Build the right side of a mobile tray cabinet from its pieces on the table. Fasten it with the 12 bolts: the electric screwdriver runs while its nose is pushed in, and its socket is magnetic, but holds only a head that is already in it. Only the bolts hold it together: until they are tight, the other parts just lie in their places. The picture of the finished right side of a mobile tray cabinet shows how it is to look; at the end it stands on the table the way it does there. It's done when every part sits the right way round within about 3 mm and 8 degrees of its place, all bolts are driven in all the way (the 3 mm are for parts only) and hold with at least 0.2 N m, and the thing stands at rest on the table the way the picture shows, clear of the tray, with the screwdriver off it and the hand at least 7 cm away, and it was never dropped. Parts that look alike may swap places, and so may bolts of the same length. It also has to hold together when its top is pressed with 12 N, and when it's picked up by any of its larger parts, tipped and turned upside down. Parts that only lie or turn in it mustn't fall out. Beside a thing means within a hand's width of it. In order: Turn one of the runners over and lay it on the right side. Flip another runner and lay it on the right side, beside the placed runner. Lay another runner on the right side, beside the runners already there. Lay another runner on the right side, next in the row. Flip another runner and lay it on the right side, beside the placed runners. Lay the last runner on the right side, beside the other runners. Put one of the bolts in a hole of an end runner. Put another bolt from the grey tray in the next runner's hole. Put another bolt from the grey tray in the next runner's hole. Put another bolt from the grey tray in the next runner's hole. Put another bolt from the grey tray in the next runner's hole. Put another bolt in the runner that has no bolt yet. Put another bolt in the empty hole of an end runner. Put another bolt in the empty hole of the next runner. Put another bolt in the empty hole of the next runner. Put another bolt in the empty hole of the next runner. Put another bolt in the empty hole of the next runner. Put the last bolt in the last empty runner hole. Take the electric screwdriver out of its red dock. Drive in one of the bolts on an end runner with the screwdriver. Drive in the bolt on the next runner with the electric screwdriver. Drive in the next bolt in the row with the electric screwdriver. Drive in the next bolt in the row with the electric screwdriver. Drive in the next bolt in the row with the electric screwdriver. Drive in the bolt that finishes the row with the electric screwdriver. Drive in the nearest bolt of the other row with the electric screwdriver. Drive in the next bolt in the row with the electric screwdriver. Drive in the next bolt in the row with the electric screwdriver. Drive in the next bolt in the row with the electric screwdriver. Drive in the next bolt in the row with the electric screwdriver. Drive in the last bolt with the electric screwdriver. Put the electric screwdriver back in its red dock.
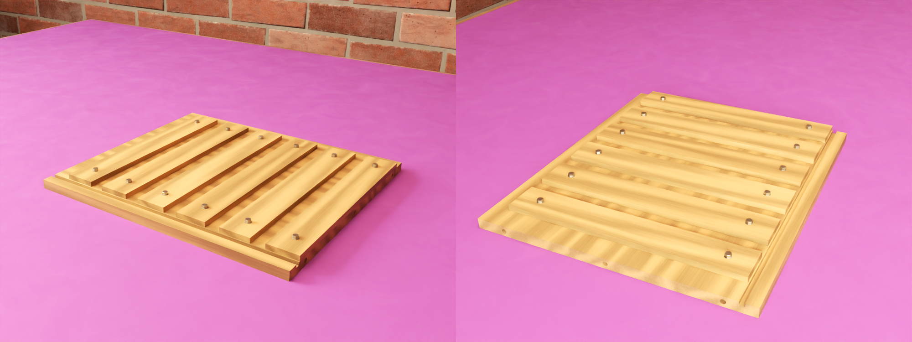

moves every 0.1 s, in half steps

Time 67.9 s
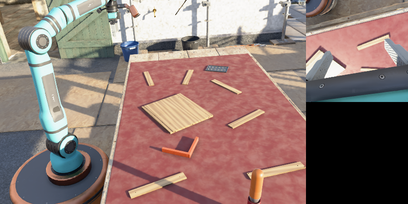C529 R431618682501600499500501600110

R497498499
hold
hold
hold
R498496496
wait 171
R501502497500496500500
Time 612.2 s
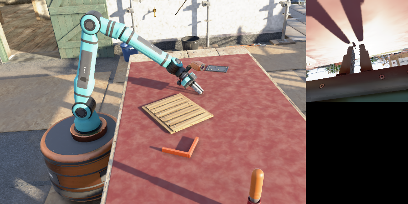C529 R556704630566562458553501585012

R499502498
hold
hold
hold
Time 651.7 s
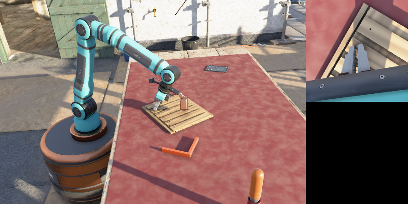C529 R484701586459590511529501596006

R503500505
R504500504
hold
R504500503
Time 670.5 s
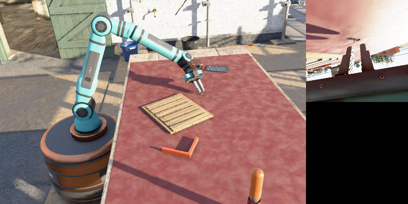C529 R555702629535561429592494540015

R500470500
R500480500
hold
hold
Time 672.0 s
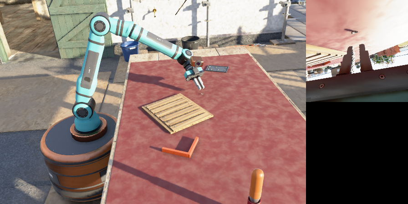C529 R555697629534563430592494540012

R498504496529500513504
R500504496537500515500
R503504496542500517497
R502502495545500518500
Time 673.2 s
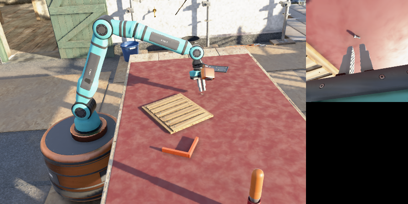C529 R556700627512597479593497536013

hold
R498496501503500501500
hold
hold
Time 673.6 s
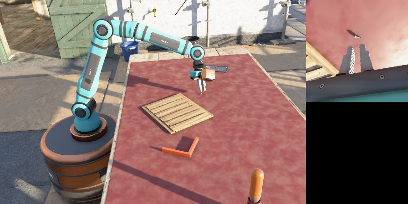C529 R556699626511598481593496535013

hold
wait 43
R498498501500496500500
R498498501503490501500
R501498502505480502500
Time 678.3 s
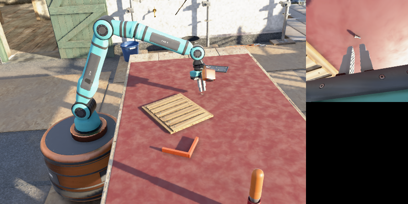C529 R556700626511598482593497537013

R504498503506470504500
R504498504509462505500
R505498506510458506500
R505498506510456506500
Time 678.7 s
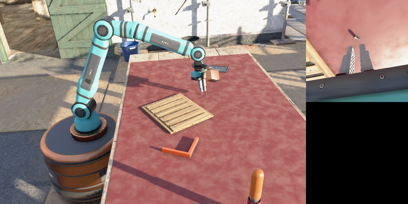C529 R557700627511599488585497553013

R507496505510454506500
R505498506508454507500
R504500504509452509500
R503500505507454510500
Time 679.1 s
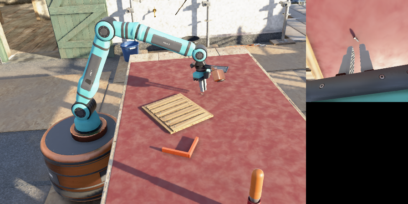C529 R558700627509599494572498570013

R503500505509454509500
R501498506506456508500
R501498506506458508500
R502498504504466507500
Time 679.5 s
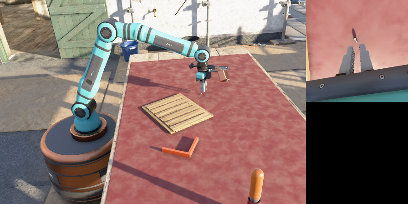C529 R559700628504600500550498587013

R503498501503476505500
R501498502502486504500
hold
R499498503
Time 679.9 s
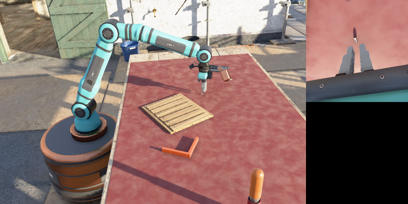C529 R559700628501600501540499592013

hold
hold
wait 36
R496496502
R495496503500498500503
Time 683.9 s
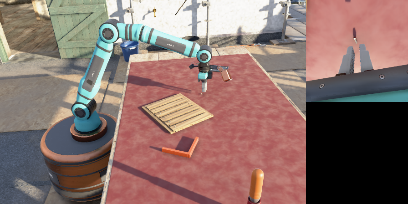C529 R559701628500600501540498592013

R491498504
R492498506500498500496
R492498506
hold
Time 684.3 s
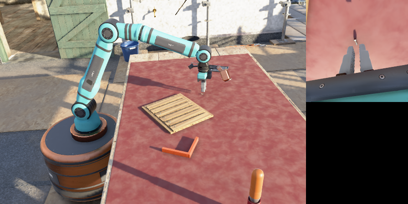C529 R558701629500600502539498592012

R496498502
hold
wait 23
R498498501
R498502501
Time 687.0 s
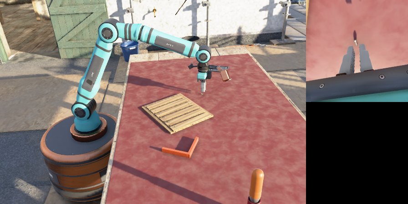C529 R558701629500600502539498592012

R496508502
R496516502
R497522504
R499524503
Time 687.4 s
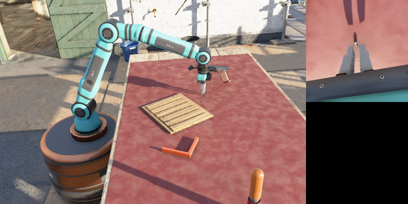C529 R558704629500600502539498592012

R501522502
R500518500
R500512500
hold
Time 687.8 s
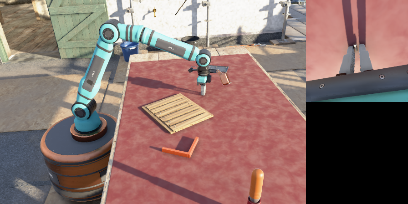C529 R558707629500600502539498592012

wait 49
R495496503498498501500
R487488504497494499500
R481486507496490500500
R479486508496490500500
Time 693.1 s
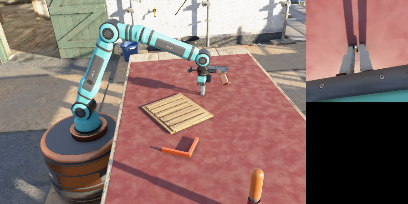C529 R557706629500600501537499593012

R483494506496492500500
R491502504
R495506503
R497504504
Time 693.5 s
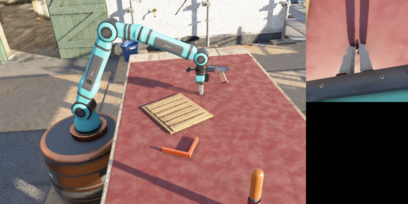C529 R555706630500600499534501594012

hold
hold
hold
R498498501
R498498501500500500488
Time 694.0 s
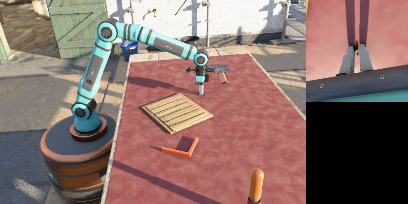C529 R555707630500600499534501594012

hold
hold
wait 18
R500490504500498500500
R503478510500494500500
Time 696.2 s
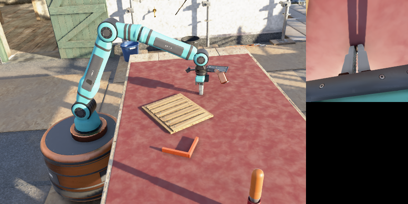C529 R555707630500600499534501594006

R513462527500486500500
R526450548500478500500
R537446566500468500500
R545452578500460500500
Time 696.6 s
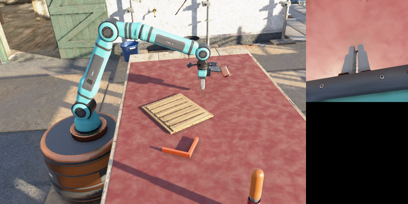C529 R559700637500600499522501598006

R552462588500454500500
R553470594500452500500
R557474601500450500500
R558478603502448499500
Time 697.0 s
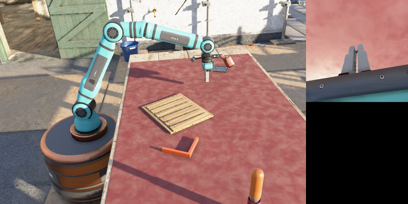C529 R568695652500600498496502600006

R559482602502448499500
R558486601502450499500
R557490601502450499500
R556496604500450500500
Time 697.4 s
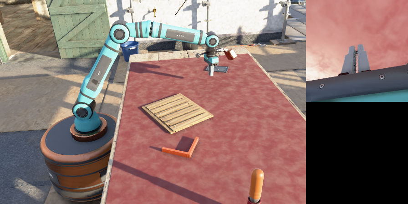C529 R577693668500600498468502595006

R556500604500450500500
R557502601500450500500
R554504600502450499500
R552506601502450499500
